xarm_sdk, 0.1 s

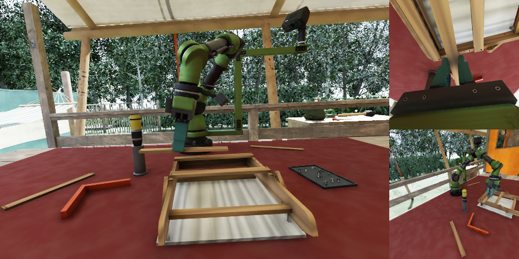R 412 -23 132, -1 -21 -98, 100 -2 0, 21. Camera 864 39 243, -99 -4 -16, -4 100 -5
arm.set_servo_cartesian([411.9, -22.9, 131.8, -179.8, 11.9, 88.9])
arm.set_gripper_position(186)

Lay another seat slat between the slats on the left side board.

arm.set_servo_cartesian([412.8, 25.1, 124.8, -179.8, 11.9, 91.4])
arm.set_gripper_position(2)
